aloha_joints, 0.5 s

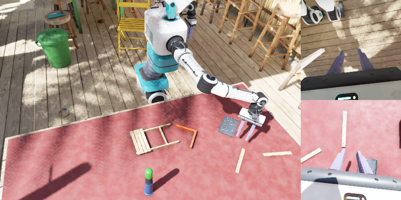R joints 91 89 -107 71 82 -82 -55, 291 -712 84, -20 -18 -96, -63 77 -2, 42. L joints 63 64 -57 124 85 -104 57, 371 280 169, 0 0 -100, -1 100 0, 49. Torso joints 352. Base. Camera -470 -1289 1186, 22 66 -72, 95 -30 1
[1.106, 1.111, -0.989, 2.161, 1.487, -1.810, 0.989, 0.38, 1.591, 1.555, -1.875, 1.236, 1.425, -1.436, -0.965, 0.33, 0.352, 0.000, 0.000, 0.000]

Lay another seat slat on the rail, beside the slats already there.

[1.096, 1.113, -0.995, 2.161, 1.477, -1.801, 0.987, 0.38, 1.515, 1.452, -1.926, 0.935, 1.505, -1.323, -1.241, 0.35, 0.357, 0.000, 0.000, 0.000]
